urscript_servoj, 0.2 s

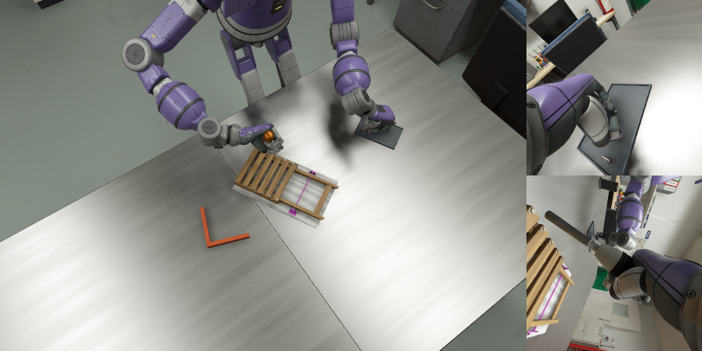R joints 6 64 -6 104 -30 38 10, 457 -268 160, 89 27 -36, -23 96 14, 0, tips 36 65 102, 20 37 70, 5 35 70, -9 32 64. L joints 45 -1 -33 77 -30 -104 100, 496 123 0, 5 6 -100, -29 -96 -7, 4, tips 17 -33 107, 18 -61 108, 6 -44 74, -10 -40 66. Torso joints 458. Base. Camera 899 -590 1100, -39 22 -89, 55 84 -3
servoj([0.1052, 1.1184, -0.1071, 1.8095, -0.5204, 0.6646, 0.1668]) # right
rq_move(255) # right
set_thumb([0.036, 0.065, 0.102]) # right
set_index([0.020, 0.037, 0.070]) # right
set_middle([0.005, 0.035, 0.070]) # right
set_ring([-0.009, 0.032, 0.064]) # right
servoj([0.7811, -0.0254, -0.5792, 1.3372, -0.5304, -1.8071, 1.7373]) # left
rq_move(243) # left
set_thumb([0.017, -0.033, 0.107]) # left
set_index([0.018, -0.061, 0.108]) # left
set_middle([0.006, -0.044, 0.074]) # left
set_ring([-0.010, -0.040, 0.066]) # left
set_torso([0.458])
set_base([0.000, 0.000, 0.0000])

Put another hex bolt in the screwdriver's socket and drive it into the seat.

servoj([0.1063, 1.1255, -0.1099, 1.8126, -0.5203, 0.6605, 0.1748]) # right
set_thumb([0.035, 0.071, 0.098]) # right
set_index([0.022, 0.045, 0.055]) # right
set_middle([0.005, 0.045, 0.057]) # right
set_ring([-0.010, 0.044, 0.054]) # right
servoj([0.7775, -0.0254, -0.5793, 1.3272, -0.5309, -1.7963, 1.7439]) # left
rq_move(246) # left
set_thumb([0.017, -0.034, 0.107]) # left
set_index([0.018, -0.059, 0.108]) # left
